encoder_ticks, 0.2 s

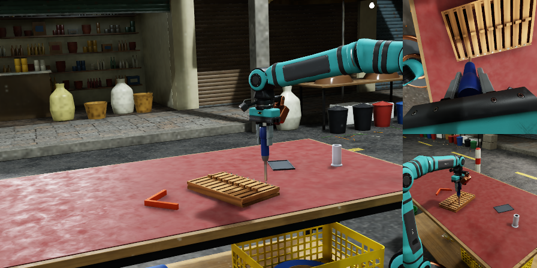R joints -13 -4 105 0 79 96, 597 127 190, 0 1 -100, 99 12 0, 35. Base. Camera -666 1140 532, 85 -50 -19, -52 -85 -5
1897,2000,3245,2051,2944,3140,35,0,0,2048

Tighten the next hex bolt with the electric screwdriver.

1897,2000,3244,2051,2945,3140,25,0,0,2048
